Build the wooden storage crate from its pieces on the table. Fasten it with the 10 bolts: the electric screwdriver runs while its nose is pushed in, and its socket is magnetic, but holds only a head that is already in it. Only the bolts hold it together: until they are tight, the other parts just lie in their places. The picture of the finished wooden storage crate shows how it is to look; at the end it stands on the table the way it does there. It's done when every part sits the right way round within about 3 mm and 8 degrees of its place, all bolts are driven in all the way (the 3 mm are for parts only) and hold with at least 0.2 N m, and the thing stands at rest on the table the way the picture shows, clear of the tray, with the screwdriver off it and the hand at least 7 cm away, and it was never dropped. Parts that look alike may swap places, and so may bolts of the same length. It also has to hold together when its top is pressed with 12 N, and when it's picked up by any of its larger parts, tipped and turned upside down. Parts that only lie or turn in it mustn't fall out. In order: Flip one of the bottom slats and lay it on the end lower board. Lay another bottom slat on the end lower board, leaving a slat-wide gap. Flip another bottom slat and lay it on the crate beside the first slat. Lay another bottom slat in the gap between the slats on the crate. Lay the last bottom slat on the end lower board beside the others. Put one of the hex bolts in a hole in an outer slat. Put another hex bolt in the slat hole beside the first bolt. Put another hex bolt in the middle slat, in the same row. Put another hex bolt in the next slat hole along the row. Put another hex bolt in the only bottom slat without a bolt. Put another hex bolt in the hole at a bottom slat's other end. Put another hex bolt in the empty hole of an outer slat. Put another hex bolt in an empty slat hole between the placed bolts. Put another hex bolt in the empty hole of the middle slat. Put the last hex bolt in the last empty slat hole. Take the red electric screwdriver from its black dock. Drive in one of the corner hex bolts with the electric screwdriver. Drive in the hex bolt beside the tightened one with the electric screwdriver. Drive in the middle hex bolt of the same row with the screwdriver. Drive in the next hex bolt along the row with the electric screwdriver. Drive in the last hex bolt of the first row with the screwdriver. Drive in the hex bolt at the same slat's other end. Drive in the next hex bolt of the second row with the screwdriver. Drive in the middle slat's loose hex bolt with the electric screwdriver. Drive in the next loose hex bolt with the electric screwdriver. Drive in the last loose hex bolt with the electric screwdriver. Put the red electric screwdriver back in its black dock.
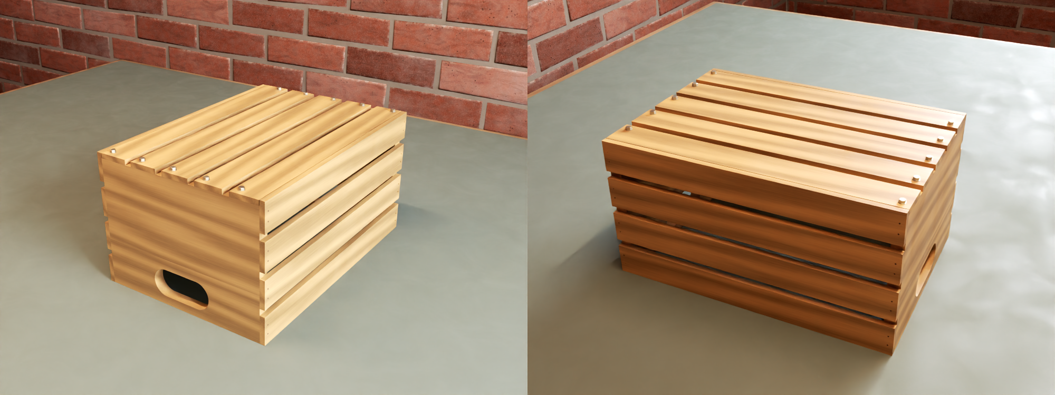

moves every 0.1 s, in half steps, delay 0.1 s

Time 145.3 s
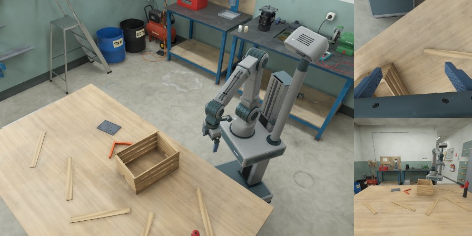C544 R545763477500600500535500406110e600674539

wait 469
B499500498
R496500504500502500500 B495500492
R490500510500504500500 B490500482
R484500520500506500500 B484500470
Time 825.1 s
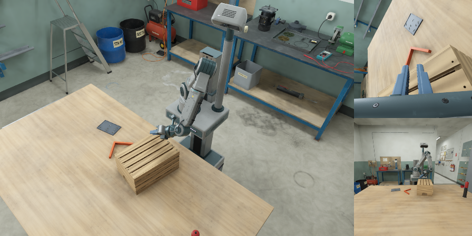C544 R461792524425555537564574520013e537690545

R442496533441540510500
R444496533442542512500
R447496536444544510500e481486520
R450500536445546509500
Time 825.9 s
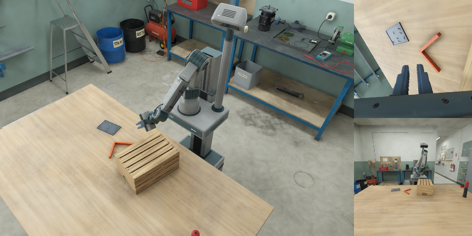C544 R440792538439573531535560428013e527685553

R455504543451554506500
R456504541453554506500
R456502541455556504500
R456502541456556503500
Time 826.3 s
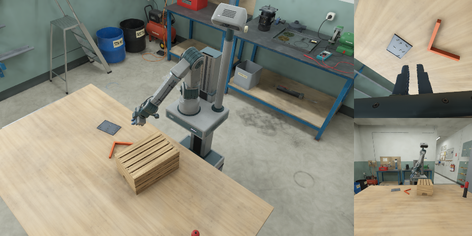C544 R431793547448581527501532405013e520684555

R455502540456558503500
R455502540458560501500
R453504541460562501500
R452508543462562500500
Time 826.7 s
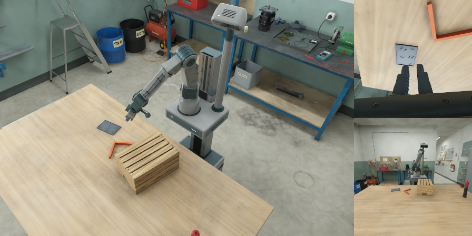C544 R421794556458588522455501411013e510683559

R455514543465562500500
R453520541466562498500
R453528538467564497500
R452534537469566495500
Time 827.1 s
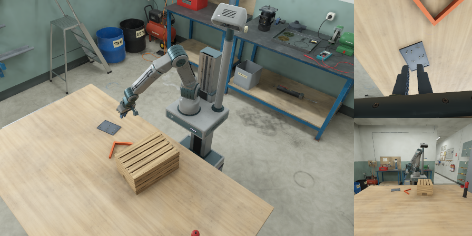C544 R411798564469593516421484441013e498685561

R453540535472566495500
R452546534473566494500
R452552534474568495500
R450554536476568494500
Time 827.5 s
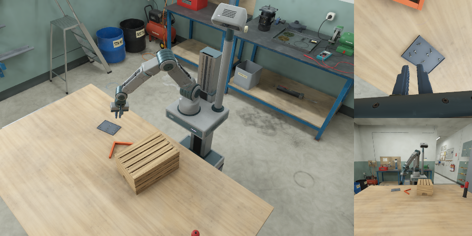C544 R402806570478597512404481481013e482692560

R452556534477568492500
R449558534481568491500
R447560533483568489500
R447560533484570491500
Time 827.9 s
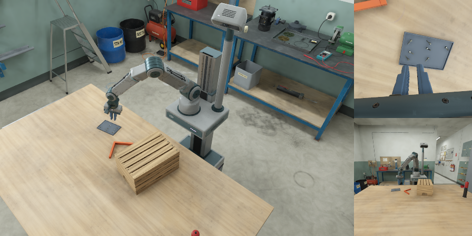C544 R391820577491599506407489536013e466704559

R446560537485570489500
R452558534488562489500
R458554527491554489500
R474548516494538495500
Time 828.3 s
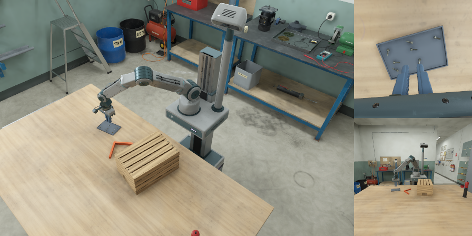C544 R382830583499600501428499569013e451720561

R488546507497520497500
R497542503
R499538501500502500500
R499528501
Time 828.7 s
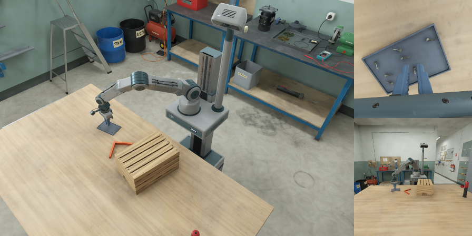C544 R381840584501600500435501576013e447727562

R500516500
R501506499
hold
hold
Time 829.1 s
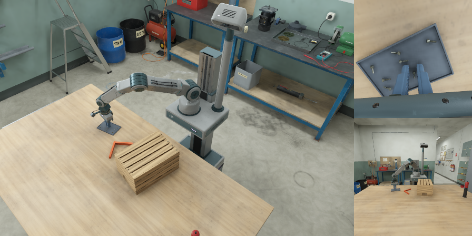C544 R381841584501600500434501576013e446728562

R500500500
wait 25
R500502503
R499504504
R499504504
R499504501
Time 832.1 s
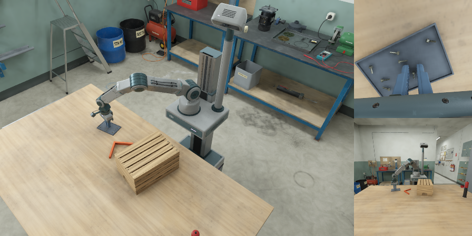C544 R380842585501600500434501576013e446728562

hold
hold
R501500499500500500487
hold
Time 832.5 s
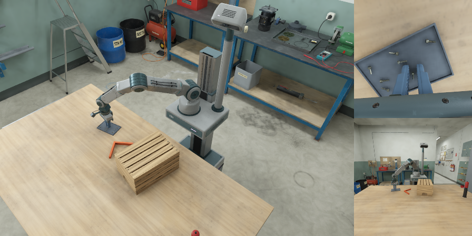C544 R380842585501600500434500576006e446729562

hold
R500500500
hold
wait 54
R500494500
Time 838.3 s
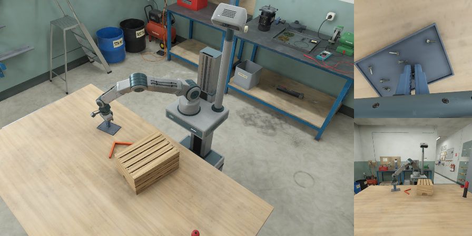C544 R381842584501600500434501575006e446729562

R500478500
R504458496499498499500
R515442490496494496500
R531434482491486492500
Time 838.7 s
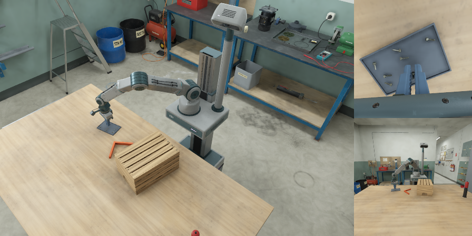C544 R382833583502600498432503574006e448724562

R549426472485478489500
R561418464481472485500
R565412460480470484500
R564410461478470485500
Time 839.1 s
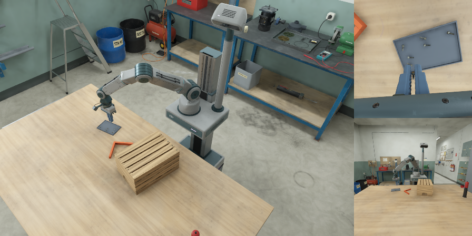C544 R393819577511599489422516561006e456710566

R565412457475470485500
R572416455473468485500
R578422449468464484500
R582432442464462486500
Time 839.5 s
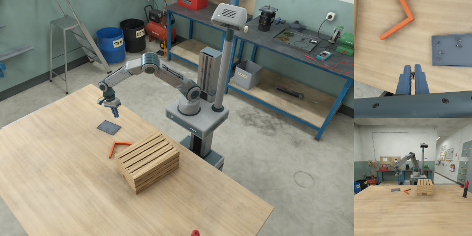C544 R407802568524594475413532537006e465699571

R587444436459460486500
R591458432454460487500
R594472426449458490500
R596484420447460492500
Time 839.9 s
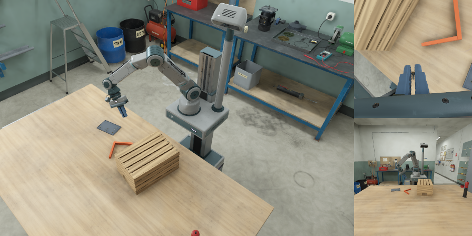C544 R425793555541581457411545500006e471692577

R598490422445462495500
R598494427443466496500
R600494435442468498500
R603496437442472500500
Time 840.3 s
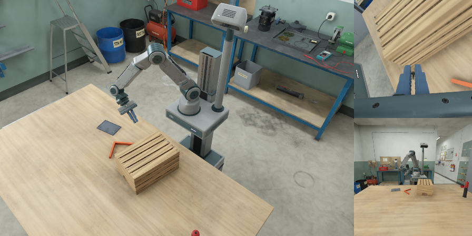C544 R445791540555560442417540462006e472691579

R607500441443474502500
R609502446443478502500
R606504448442482503500
R600504454445486503500
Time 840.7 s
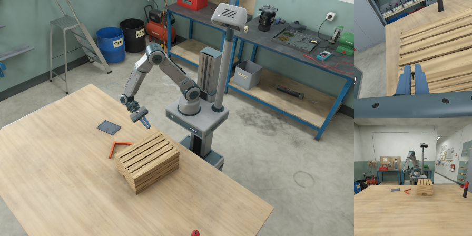C544 R469791528565533432425515436006e469693579

R592504463451488503500
R575506469461492504500
R553514476475496504500
R532522481487498502500
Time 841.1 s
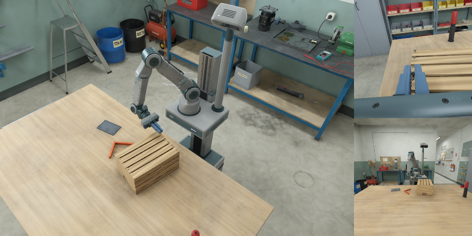C544 R482793523568518429428498431006e464698576

R517526485
R510522490
R504512496
hold
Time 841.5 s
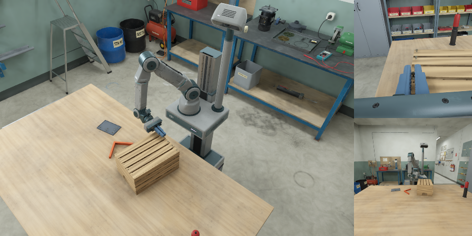C544 R484797521568517429428496430006e461701574

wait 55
R500502500
R499504501
R499506501
R499506501
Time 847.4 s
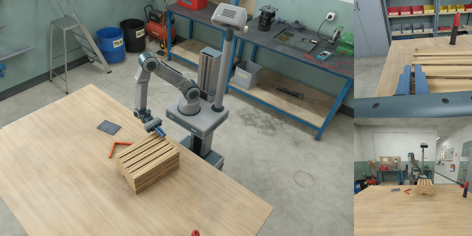C544 R484797521568517429428496430006e461702574

R499506501
R499506501
hold
R500502500
